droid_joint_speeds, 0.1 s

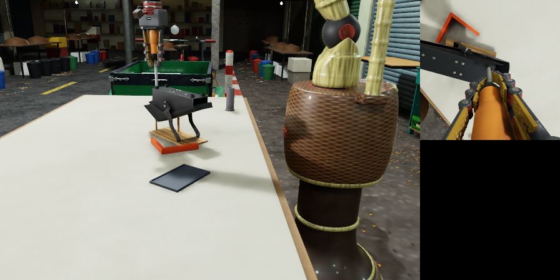R joints -2 25 18 76 -1 61 117, 694 17 272, -2 -1 -100, 91 -42 -1, 25. Torso joints 215. Base. Camera 454 1289 400, 3 -95 -31, -100 -3 1

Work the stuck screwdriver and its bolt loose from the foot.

[0.00, 0.00, 0.00, 0.00, 0.00, 0.00, 0.00, 0.95, 0.000, 0.000, 0.000, 0.00]
